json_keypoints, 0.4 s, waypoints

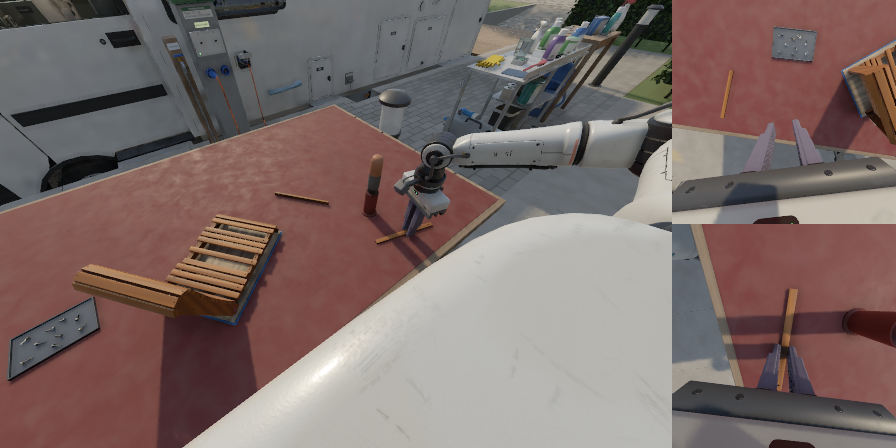R 353 -460 16, 0 0 -100, 97 -24 0, 14. L 380 373 258, 0 0 -100, 34 -94 0, 32. Base. Head -35 50. Camera 133 -44 537, 53 -37 -77, -57 -82 0
{"right": {"points": [353.1, -460.7, 136.3, 335.9, -456.3, 16.4, 369.2, -464.6, 16.2]}, "left": {"points": [380.3, 372.8, 377.9, 389.1, 348.4, 257.9, 371.3, 397.7, 258.0]}, "base": [0.0, 0.0, 0.000], "head": [-0.610, 0.872]}

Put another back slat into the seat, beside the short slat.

{"right": {"points": [353.0, -460.6, 139.2, 338.3, -457.0, 19.3, 366.9, -463.9, 19.2]}}
